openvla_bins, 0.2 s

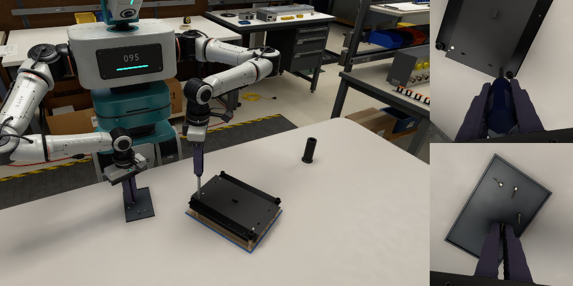R -296 202 1050, -2 83 56, -73 37 -57, 7. L -52 75 935, -3 83 56, -7 56 -82, 29. Base. Camera 782, 2 -82 -57

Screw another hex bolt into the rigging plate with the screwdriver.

128 128 128 128 128 128 17 128 130 130 128 128 128 0 128 128 128
